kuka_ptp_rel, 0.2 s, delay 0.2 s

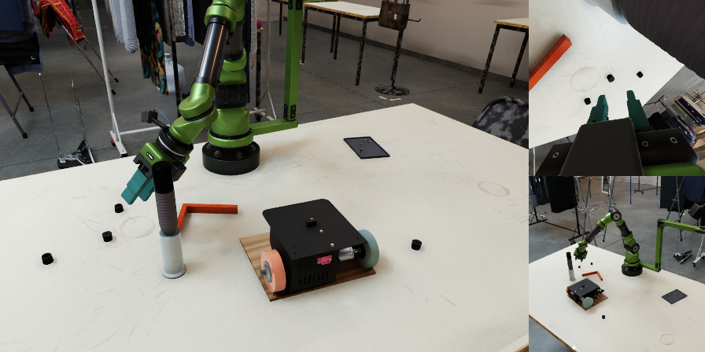R joints 14 22 -21 115 -57 52 -48, 267 -321 122, -22 -57 -79, 58 -73 36, 34. Camera 1000 -427 557, -77 42 -49, 47 88 2

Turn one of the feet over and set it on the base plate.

PTP_REL {A1 0.88, A2 4.05, A3 -1.48, A4 1.63, A5 -6.09, A6 -5.36, A7 -2.30}
